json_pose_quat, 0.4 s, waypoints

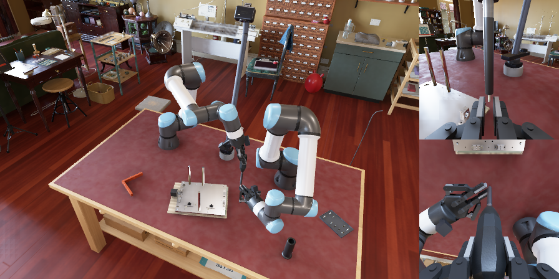R 344 211 333, -10 32 -94, -94 -34 -2, 32. L 364 237 140, -64 -76 -12, -77 64 -1, 10. Camera 1371 488 1252, -72 -33 -61, -42 91 2
{"right": {"position": [0.344, 0.211, 0.333], "rotation": [0.104, -0.807, 0.566, 0.134], "gripper": 0.032}, "left": {"position": [0.364, 0.237, 0.140], "rotation": [0.599, 0.316, -0.680, 0.282], "gripper": 0.010}}

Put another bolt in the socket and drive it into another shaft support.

{"right": {"position": [0.329, 0.125, 0.270], "rotation": [0.101, -0.806, 0.566, 0.136], "gripper": 0.022}, "left": {"position": [0.364, 0.344, 0.131], "rotation": [0.459, 0.228, -0.777, 0.365]}}
